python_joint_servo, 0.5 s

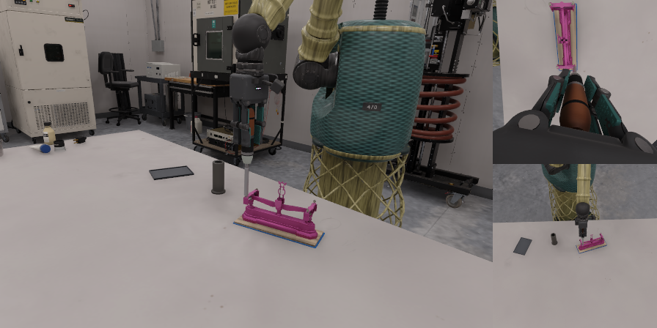R joints 150 -10 -21 118 -151 40 86, 633 -332 243, 0 0 -100, 84 -54 0, 28. Torso joints 606. Camera 1378 -160 429, -92 -22 -32, -24 97 3
arm.servo_j([2.619, -0.169, -0.360, 2.056, -2.634, 0.697, 1.498])
arm.gripper.move(0.028)
torso.move(0.606)

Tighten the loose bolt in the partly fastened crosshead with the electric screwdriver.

arm.servo_j([2.619, -0.171, -0.360, 2.056, -2.634, 0.696, 1.498])
arm.gripper.move(0.000)
